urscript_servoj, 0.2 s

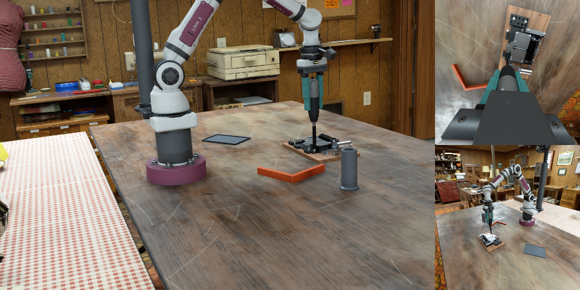R joints 3 30 94 -19 65 -117, 424 -29 158, 1 -1 -100, 99 11 1, 32. Camera -315 -1402 450, 29 92 -25, 95 -32 -7
servoj([0.0608, 0.5243, 1.6482, -0.3232, 1.1286, -2.0433])
rq_move(152)

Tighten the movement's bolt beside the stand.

servoj([0.0608, 0.5261, 1.6491, -0.3224, 1.1257, -2.0418])
rq_move(254)
